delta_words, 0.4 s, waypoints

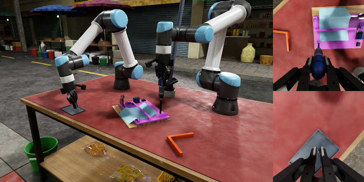R -378 438 1073, 18 98 0, 1 0 -100, 10. L 135 260 956, -1 100 -1, -36 0 93, 29. Camera 482, 0 31 95, 100 0 0

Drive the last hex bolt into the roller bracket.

R right 1 down 13 away 2 ccw 7 L left 1 up 20 near 1 tipaway 0 close 29
